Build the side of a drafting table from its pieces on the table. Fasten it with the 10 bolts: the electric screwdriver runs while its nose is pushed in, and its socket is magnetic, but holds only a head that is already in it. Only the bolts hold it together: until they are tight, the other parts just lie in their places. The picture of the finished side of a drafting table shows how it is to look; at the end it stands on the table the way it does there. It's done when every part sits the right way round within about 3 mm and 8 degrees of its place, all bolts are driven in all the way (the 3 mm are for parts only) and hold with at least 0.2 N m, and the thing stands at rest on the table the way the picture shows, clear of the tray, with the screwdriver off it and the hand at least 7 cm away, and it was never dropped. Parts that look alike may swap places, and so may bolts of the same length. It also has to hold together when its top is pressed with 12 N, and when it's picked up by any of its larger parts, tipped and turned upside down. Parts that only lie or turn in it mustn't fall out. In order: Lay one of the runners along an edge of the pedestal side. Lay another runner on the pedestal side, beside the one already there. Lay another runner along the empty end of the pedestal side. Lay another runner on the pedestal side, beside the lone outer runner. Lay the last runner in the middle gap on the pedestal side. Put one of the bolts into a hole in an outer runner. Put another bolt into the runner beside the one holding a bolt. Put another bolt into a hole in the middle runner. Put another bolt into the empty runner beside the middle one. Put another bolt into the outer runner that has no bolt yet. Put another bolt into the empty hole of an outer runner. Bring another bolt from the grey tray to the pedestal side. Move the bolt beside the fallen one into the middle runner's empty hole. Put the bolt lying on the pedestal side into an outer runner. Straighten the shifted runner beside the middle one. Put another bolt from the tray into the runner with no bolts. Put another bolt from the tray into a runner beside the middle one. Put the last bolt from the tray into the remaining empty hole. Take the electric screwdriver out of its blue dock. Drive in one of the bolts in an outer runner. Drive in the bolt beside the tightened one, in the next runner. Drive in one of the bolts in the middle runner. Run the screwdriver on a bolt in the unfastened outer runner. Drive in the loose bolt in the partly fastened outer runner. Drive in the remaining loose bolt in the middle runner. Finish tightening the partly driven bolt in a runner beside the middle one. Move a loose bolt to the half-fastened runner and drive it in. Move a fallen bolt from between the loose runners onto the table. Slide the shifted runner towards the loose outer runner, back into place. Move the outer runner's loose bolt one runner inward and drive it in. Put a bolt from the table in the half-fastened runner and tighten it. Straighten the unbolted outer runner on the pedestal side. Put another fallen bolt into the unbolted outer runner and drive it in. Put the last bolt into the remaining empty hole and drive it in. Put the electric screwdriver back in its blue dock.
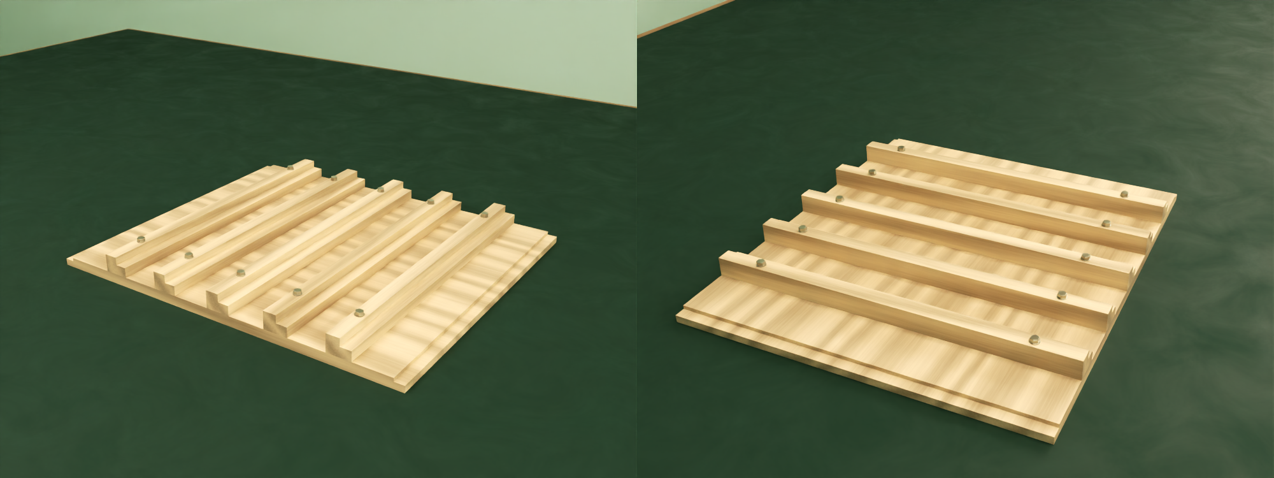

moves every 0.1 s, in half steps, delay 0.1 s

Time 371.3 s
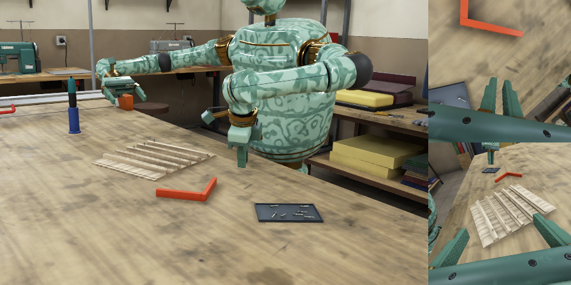C515 R426568638553540425419500442110e448540732 L524584516507594532526467591012e587524521

L577498424480486467500
L577502424477484465500
L572510428473484460500
L566516434469482458500
L554524447469484461500
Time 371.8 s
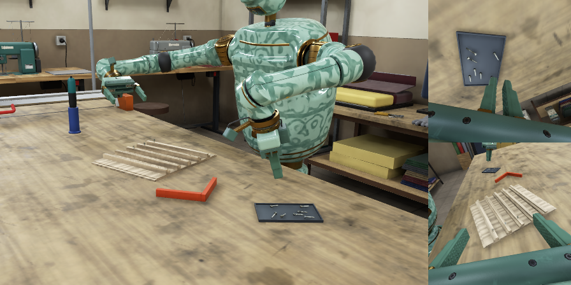C515 R426568638553540425419499442110e448540732 L544585496532593518505480598012e586520521

L538530463473488467500
L522530478482492476500
L511522491488496486500
L503512498494498494500
L502504499
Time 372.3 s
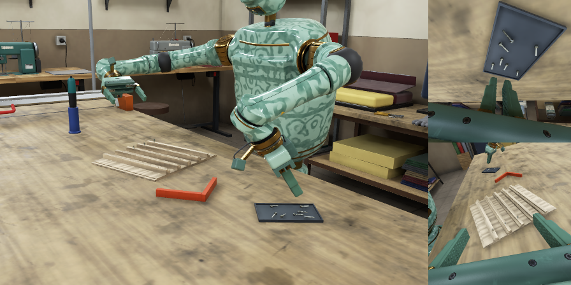C515 R426568638553540425419500442110e448540732 L552591488554584505491499600012e579523522

hold
hold
hold
hold
hold
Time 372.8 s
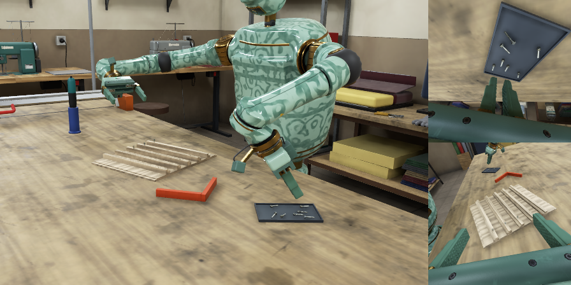C515 R426568638553540425419500442110e448540732 L552592488554584505491501600012e579523522

hold
hold
hold
hold
hold
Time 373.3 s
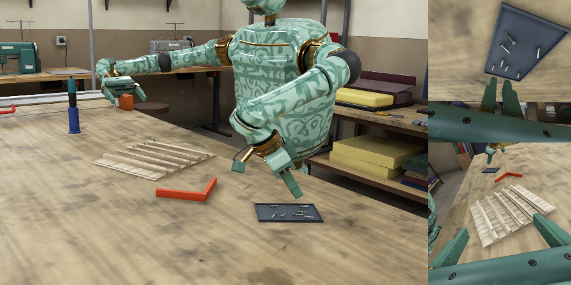C515 R426568638553540425419500442110e448540732 L552592488554584505491501600012e579523522

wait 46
L501502502
L501508502
L501520502
L500532500500498500500
L500538500
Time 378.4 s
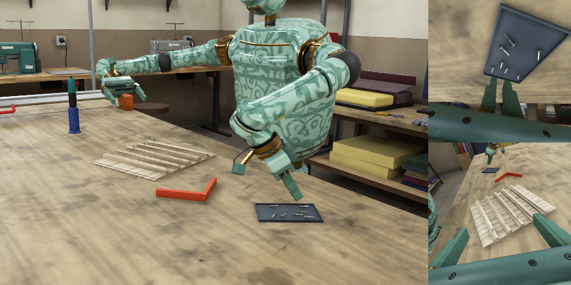C515 R426568638553540425419499442110e448540732 L552594488554584505491500600012e579524522

L500536500
L500528500
L503520501
L500514500
L500508500
